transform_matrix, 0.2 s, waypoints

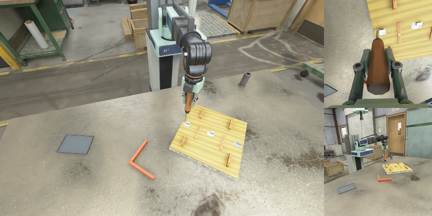R 640 -107 186, 2 0 -100, 77 64 2, 27. Base. Camera 1029 -334 670, -61 16 -77, 26 96 -1
matrix: -0.638 0.770 0.018 0.640 0.770 0.638 0.003 -0.107 -0.009 0.016 -1.000 0.186; gripper: 0.027
base: 0.000 0.000 0.000

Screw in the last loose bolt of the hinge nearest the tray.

matrix: -0.638 0.770 0.016 0.640 0.770 0.638 -0.006 -0.108 -0.015 0.009 -1.000 0.186; gripper: 0.010
